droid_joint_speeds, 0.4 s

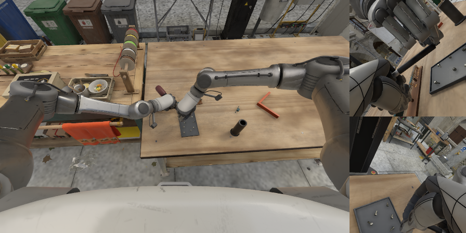R joints 66 44 -83 108 105 -53 -68, 491 -53 74, 4 4 -100, -64 77 1, 0, tips 19 46 123, 20 56 124, 7 48 69, -11 46 61. L joints 57 43 -101 91 -54 -23 115, 590 8 37, 41 -26 -88, -41 80 -43, 0, tips 23 -67 114, 22 -45 68, 6 -43 69, -11 -40 64. Torso joints 761. Base. Head 0 58. Camera 126 0 684, 53 0 -85, 0 -100 0

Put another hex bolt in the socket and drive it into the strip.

[-0.03, 0.06, -0.02, 0.08, -0.04, 0.03, 0.02, 1.00, 0.000, -0.003, 0.000, 0.000, 0.000, 0.000, 0.000, 0.000, 0.000, 0.000, 0.002, 0.000, 0.00, 0.00, 0.00, 0.00, 0.00, 0.00, 0.00, 1.00, 0.000, 0.000, 0.000, 0.003, -0.001, 0.000, 0.000, 0.000, 0.000, 0.000, -0.002, 0.004, 0.000, 0.000, 0.000, 0.000, 0.00, 0.00]
